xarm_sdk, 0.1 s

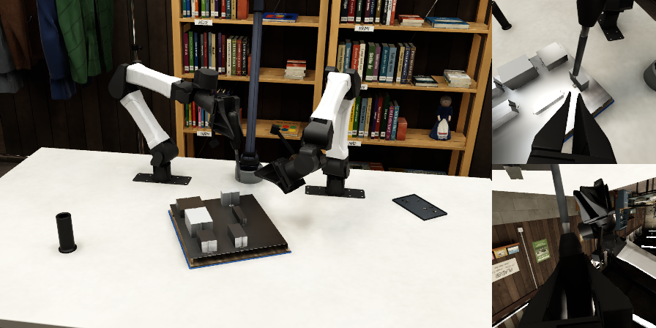R 235 -12 246, 67 72 -16, -74 67 -7, 33. L 272 61 149, -11 -81 -58, -93 29 -23, 10. Camera 1689 208 791, -91 -12 -40, -14 99 2
right.set_servo_cartesian([235.1, -12.5, 245.8, -156.2, 79.7, -108.7])
right.set_gripper_position(369)
left.set_servo_cartesian([272.3, 61.0, 149.2, -158.4, -51.5, -124.4])
left.set_gripper_position(119)

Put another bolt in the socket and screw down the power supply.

right.set_servo_cartesian([236.9, -17.3, 233.5, -166.3, 73.5, -115.1])
right.set_gripper_position(255)
left.set_servo_cartesian([272.3, 61.7, 149.7, -158.4, -51.5, -124.4])
